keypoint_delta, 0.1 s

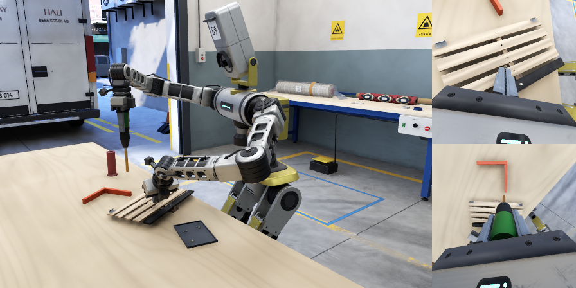R -350 266 1337, 0 100 0, 14 0 99, 37. L -216 493 1188, -29 74 60, 87 -5 49, 2. Base. Camera 1306, 0 24 97, 100 1 0

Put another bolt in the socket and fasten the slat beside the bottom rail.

R500499500506500537495499463 L468514522486463529494463535 B500500500
